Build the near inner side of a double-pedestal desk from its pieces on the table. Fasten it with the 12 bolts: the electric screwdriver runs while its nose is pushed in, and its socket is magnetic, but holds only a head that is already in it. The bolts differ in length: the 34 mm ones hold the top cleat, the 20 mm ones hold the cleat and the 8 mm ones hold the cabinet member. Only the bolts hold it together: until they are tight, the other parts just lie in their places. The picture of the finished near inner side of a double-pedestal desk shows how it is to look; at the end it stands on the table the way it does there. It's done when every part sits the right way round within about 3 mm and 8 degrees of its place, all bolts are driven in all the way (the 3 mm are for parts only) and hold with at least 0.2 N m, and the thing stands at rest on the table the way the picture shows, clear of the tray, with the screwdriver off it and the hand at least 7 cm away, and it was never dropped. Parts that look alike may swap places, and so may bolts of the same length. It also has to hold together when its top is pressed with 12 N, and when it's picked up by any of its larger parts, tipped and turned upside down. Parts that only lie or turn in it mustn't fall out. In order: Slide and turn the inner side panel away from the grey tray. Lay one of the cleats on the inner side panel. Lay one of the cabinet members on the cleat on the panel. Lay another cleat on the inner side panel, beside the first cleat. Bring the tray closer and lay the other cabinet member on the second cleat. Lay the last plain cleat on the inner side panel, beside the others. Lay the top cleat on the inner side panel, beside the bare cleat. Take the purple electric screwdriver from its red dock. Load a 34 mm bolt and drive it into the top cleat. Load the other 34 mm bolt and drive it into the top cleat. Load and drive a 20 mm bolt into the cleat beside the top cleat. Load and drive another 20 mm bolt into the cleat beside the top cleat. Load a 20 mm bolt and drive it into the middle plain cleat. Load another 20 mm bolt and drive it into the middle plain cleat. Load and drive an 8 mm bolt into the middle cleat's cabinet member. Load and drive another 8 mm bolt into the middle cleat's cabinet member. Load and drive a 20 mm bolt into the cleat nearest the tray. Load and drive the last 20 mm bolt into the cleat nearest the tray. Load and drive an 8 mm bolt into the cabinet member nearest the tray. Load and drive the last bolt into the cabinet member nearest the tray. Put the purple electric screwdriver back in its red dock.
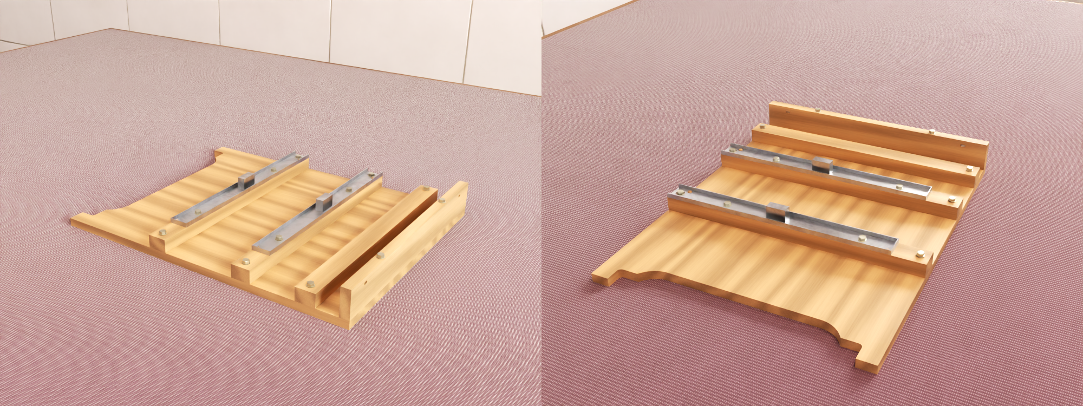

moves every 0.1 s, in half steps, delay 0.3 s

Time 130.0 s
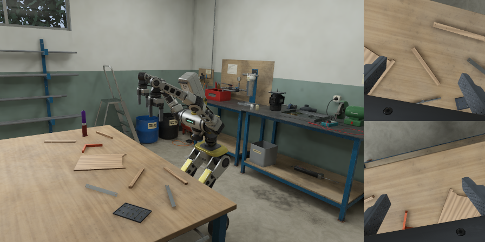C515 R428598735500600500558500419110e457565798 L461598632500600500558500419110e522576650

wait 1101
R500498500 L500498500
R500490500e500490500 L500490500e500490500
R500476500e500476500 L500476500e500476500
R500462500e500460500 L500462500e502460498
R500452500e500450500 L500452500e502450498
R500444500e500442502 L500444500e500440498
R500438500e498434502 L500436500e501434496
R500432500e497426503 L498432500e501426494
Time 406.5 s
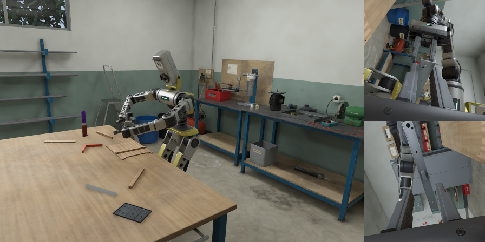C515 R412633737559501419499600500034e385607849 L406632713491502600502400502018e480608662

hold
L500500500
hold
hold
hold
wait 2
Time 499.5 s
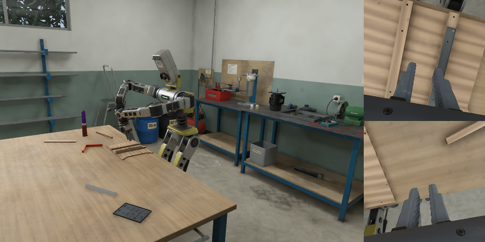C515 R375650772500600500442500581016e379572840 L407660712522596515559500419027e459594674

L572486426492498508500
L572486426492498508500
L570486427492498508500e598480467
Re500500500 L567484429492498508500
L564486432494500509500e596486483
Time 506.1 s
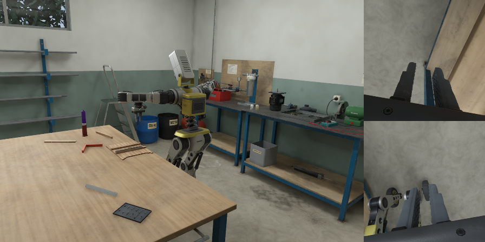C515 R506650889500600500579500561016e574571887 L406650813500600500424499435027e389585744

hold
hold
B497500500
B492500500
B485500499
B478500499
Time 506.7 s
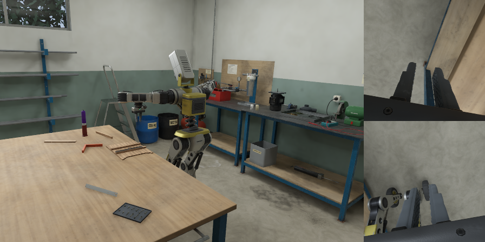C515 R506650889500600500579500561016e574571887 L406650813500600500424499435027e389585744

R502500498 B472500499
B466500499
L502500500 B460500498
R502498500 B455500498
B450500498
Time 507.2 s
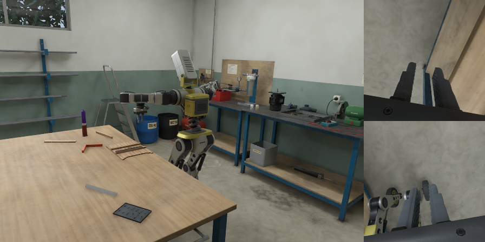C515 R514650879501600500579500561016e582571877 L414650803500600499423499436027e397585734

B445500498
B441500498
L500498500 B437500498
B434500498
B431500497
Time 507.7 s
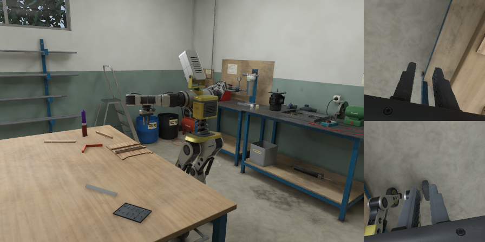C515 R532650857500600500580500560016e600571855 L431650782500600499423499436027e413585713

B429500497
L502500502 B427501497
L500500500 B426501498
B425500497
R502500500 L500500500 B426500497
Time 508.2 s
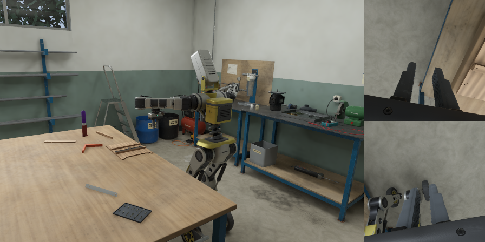C515 R553650830500600500580500559016e618571831 L452650757500600500422499437027e431585691

B426500497
B428500498
B429500498
B432500497
B435500497
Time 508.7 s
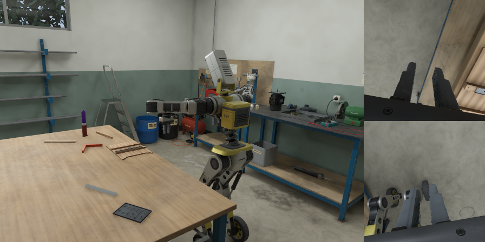C515 R580650795500600500581500559016e648571791 L478650723500600500422499438027e458585654

B438500498
R498500500 B442500498
B446500498
B451500498
L498500500 B456500498
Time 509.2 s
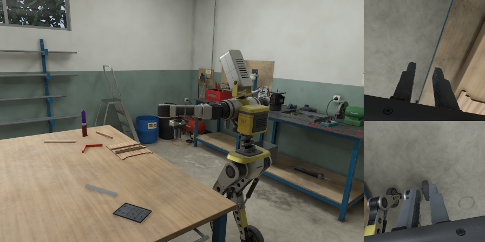C515 R601650767500600500582500558016e669571763 L498650696500600500421499438027e478585627

R498502500 B462501498
B468501499
R498500502 L498502500 B474500499
L500502500 B480499499
B487500500
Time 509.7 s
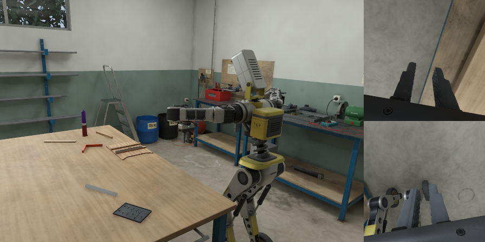C515 R613650750500600500582500557016e681571747 L510650679499600500421499439027e489585612

R498502502 L500500500 B494500500
hold
hold
L500500500
hold
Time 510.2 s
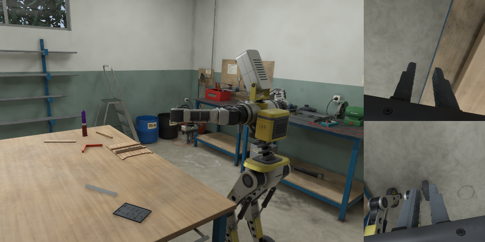C515 R618650744500600500582500557016e686571739 L515650673500600500421499439027e495585604

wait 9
B501500501
R496500499 L499500496 B507500508
R484500500500496500500 L493500486500496500500 B517500520
R467502501500492500500 L488502473500492500500 B529501535
R455502498500488500500 L484502462500488500500 B540502548
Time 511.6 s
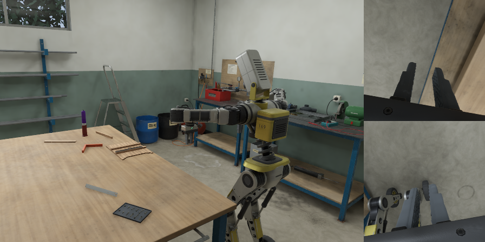C515 R617650744500600500582500557016e686571739 L515650672500600500421499439027e494585604

R454500494500488500500 L487502458500488500500 B549503558
R461500493500490500500 L492502461500490498500 B556503566
R466500495500492500500 L497502469498492498500 B561504572
R475500494500492500500 L499500475498494500500 B563504575
R483500494 L500500482500496500500 B563504576
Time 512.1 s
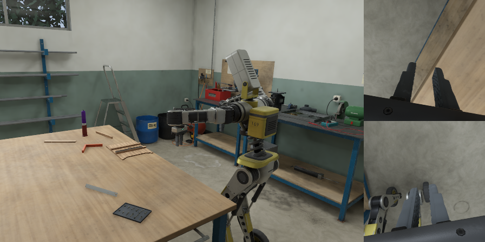C515 R577650755500600500566500576016e651571761 L495650661499600500438499422027e491585591

R493500494500498500500 L500500490500496500500 B560504573
R500500498 L500500500500500500500 B556504568
R509500504500502500500 L498500508 B550503560
R518498510500506500500 L496500518500506500500 B542502550
R525498516500508500500 L494498527500508500500 B531502538
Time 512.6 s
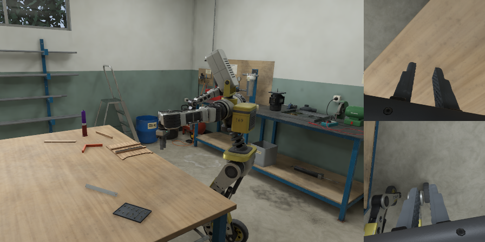C515 R513650760500600500536500593016e574571790 L467650643500600499468500405027e486585574

R531498519500510500500 L490498535500510500500 B520501525
R536498524500512500500 L491498539500512500500 B509500511
R539500529500512500500 L490498543500512502500
R533502526500510502500 L493498539500510502500
R520500513 L494500525
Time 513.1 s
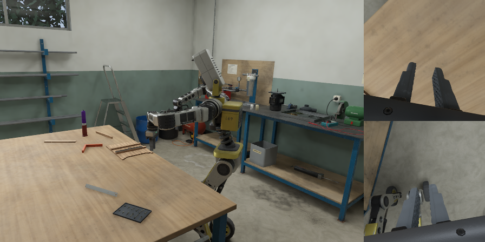C515 R493650760501600500530500595016e551571796 L455650642500600500474500403027e480585574

R507500506500502500500
R503500503 L499502504
L500500502500502500500
hold
hold
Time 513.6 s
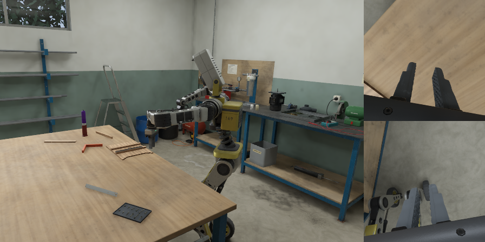C515 R500650765500600500536500593016e559572799 L454650649500600499468499405027e475586581

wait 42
L498500498500498500500
L496502491500492500500
L490504481502482502505
L483506467503470503500
L476506454503458503500
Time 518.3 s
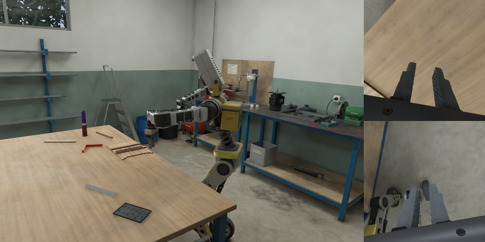C515 R500650765500600500536500593016e559572799 L453650649500600499469499405027e475586580

L468508442505446505500
L462510432505436505500
L459510425507432506500
L459512425507430506505
L461512426509430506500
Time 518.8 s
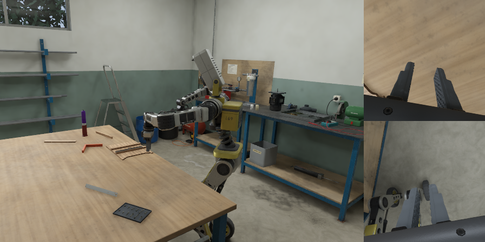C515 R500650765500600500536500593016e559572799 L447652637496600502505502400032e483586571

L461512426509430504500
L463512426509430504500
L463512426511430505500
L462512424514430503500
L460512423514430503505
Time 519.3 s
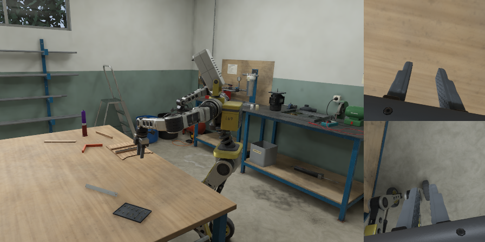C515 R500650765500600500536500593016e559572799 L436655617490599505565510424037e493587563

L457514425514432503500
L459514425516432502500
L460514423516432502500
L460512423516432502500
L461512426516432500500
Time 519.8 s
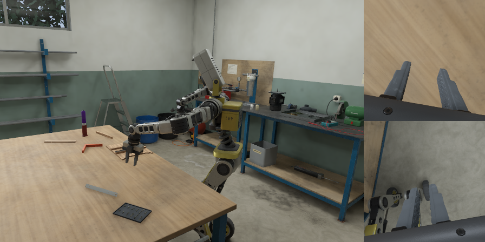C515 R500650765500600500536500593016e559572799 L427658599484598508595518474042e497587560

L463510426518432500503
L463510426520432500500
L461510426520434500495
L461510428521436499500e474504517
L464510432519440498500
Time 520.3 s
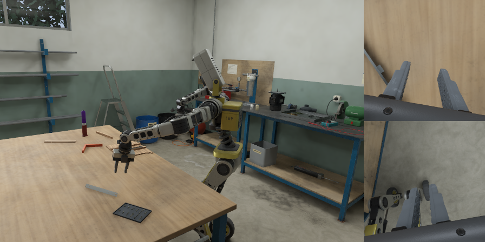C515 R500650765500600500536500593016e559572799 L415662577477597512588516545045e497588561

L470508444516450500500
L479510458513462499500
L484504472508474500500
L490502481504484501500
L495500493502492500500
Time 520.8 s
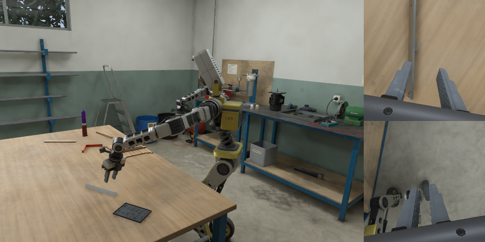C515 R500650765500600500536500593016e559572799 L406665559471594515552502585040e489591566

L498500498
hold
hold
hold
hold
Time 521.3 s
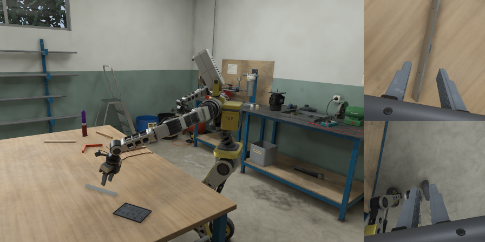C515 R500650765500600500536500593016e559572799 L405665556469594515543499590040e488592567

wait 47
L500504500500500500497
L500512500
L500524500500500500493
L500536500
L500542500498500500496
L498542500
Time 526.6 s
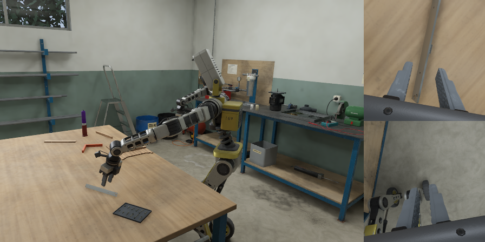C515 R500650765500600500536500593016e559572799 L405667556469594515543499590030e487592568

L498538500
L500530500
L500520500
L500512500
hold
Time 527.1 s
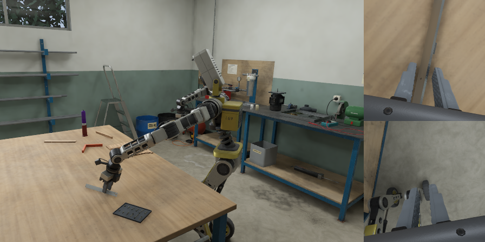C515 R500650765500600500536500593016e559572799 L404677556470594515543500590026e484598572

L500502500
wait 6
L500502500500500500492
hold
L500502500500500500492
R500500500
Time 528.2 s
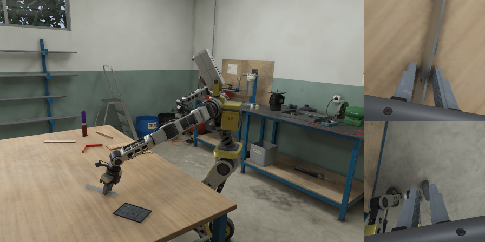C515 R500650765500600500536500593016e559572799 L404679556469594515543500590020e483600573

L500502500500500500495
hold
L500502500500500500497
hold
hold
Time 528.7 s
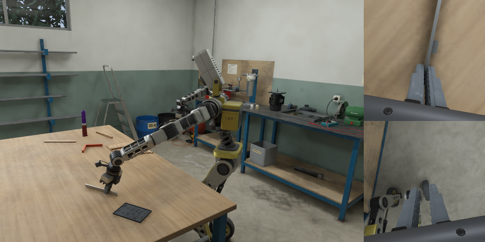C515 R500650765500600500536500593016e559572799 L404679556469594515543500590004e483600573

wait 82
L500500500
L500494500
L500486500
L500472502
L503460505
L507452514
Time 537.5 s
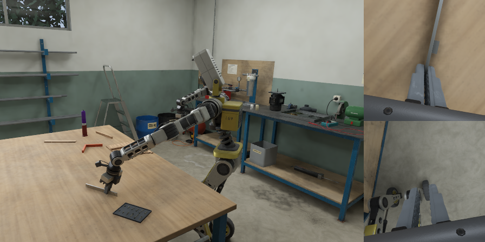C515 R500650765500600500536500593016e559572799 L404678556469594514543500590004e484599572

L514452528
L521458546
L528466559
L537476574
L542482585
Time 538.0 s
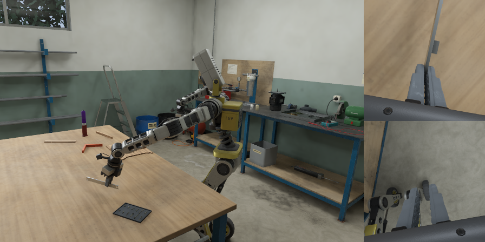C515 R500650765500600500536500593016e559572799 L407667560469594514543501590004e492590564

L543482590
L545480590
L545482590
L545484592
L544488594
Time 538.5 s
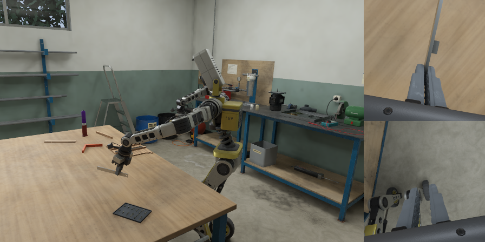C515 R500650765500600500536500593016e559572799 L417661581469594514543501590004e501586558

L545488592
L543488592
L543486592
L545488592
L545488590
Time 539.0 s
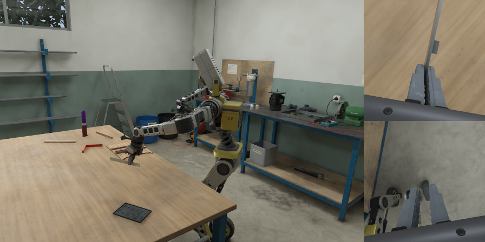C515 R500650765500600500536500593016e559572799 L429657605469594514543501590004e502586558

L546486588e465500521
L546484586
L545484584
L542488579e453504535
Re504508501 L534488567
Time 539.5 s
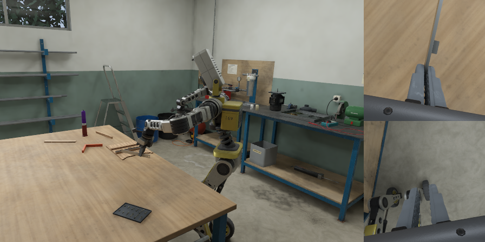C515 R500650765500600500536500593016e559571799 L441653629469594514543501590004e494587562

L527490555e462500532
L520494539
L511494525
L506500512
hold
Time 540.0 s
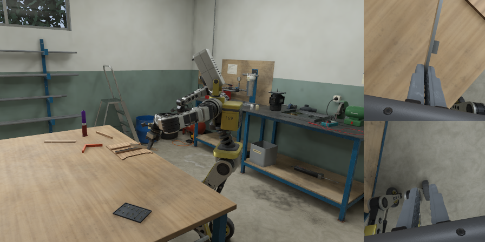C515 R500650765500600500536500593016e559572800 L450650647469594514543501590004e483587571

hold
hold
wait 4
R498500500 L500498498 B499500503
R495500497500498500500 L502498492 B497500509
R488500489500496500500 L504500484500496500500 B494500517
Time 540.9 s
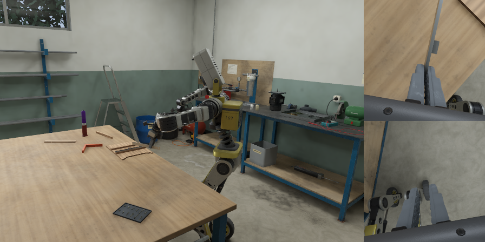C515 R500650765500600500536500593016e559572800 L451650650469594514543501590004e482588572

R483500484500494500500 L505500477500494500500 B492500525
R479500483500494500500 L506500473500494500500 B489500533
R478498481500494500500 L509500471500494500500 B487499541
R480498481500492500500 L510500472500492500500 B485499547
R484500480500492500500 L510498474500492500500 B483499553
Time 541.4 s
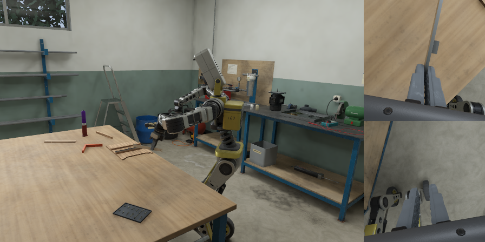C515 R494651758501600500528500596016e552572797 L456650638468594511535501594004e491587565

R484500480500494500500 L510500476500494500500 B481499559
R486500480500494502500 L511500478500494500500 B479499565
R488500481500494502500 L513500480500494500500 B478499570
R489500483500496500500 L512498482 B476498574
R491498484500496500500 L510500484500496500500 B475498578
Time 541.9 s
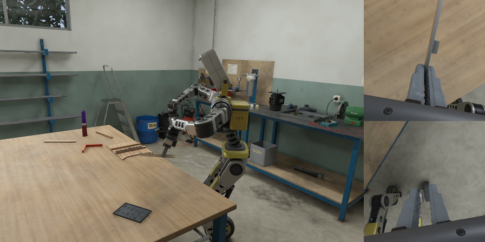C515 R483650734501600500502500600016e531571786 L477650608467594503510501600004e527587547

R495500487500496500500 L511500488500496500500 B474498581
R495500487 L510500490500496500500 B474498583
R496500491500498500500 L508498494 B474498584
R499500494 L505498497 B473498584
R501500496 B473498584
